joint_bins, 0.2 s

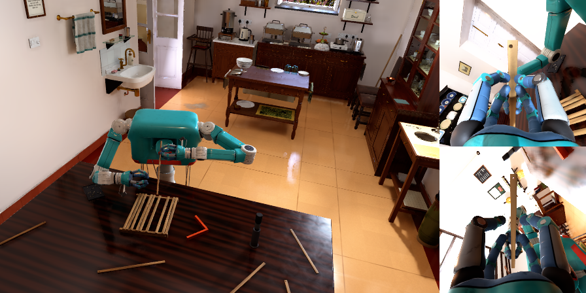R joints 37 23 -10 97 108 -68 -153, 477 -64 1020, 0 100 1, -99 0 -17, 35, tips 0 -25 123, 25 0 123, 0 24 123, -25 0 123. L joints 65 63 -53 132 -42 12 -149, 344 11 1112, 0 -100 -1, -99 0 -17, 14, tips 0 13 121, 15 0 122, 0 -15 122, -15 0 122. Torso joints 381. Base. Camera 1946 164 2069, -87 9 -49, 5 100 8

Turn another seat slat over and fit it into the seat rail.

129 126 126 128 125 130 129 73 128 128 128 128 128 128 128 128 128 128 128 128 128 128 128 128 128 128 128 1 128 128 128 128 128 128 128 128 128 128 128 128 128 128 128 128
